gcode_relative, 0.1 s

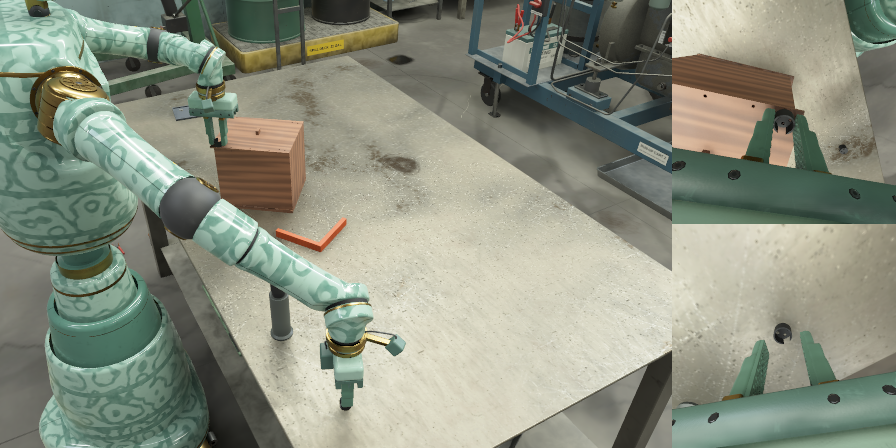R 354 -671 807, 0 0 -100, -39 -92 0, 36. L 383 62 961, 0 0 -100, -80 60 0, 22. Base. Camera 11 -1301 1711, 37 71 -59, 89 -46 -1

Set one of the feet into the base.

T1 G91 G1 X0.2 Y0.7 Z-5.4 A0.0 B0.0 C0.5 S36.0
T2 G91 G1 X0.0 Y0.0 Z0.5 A0.0 B0.0 C0.0 S0.0
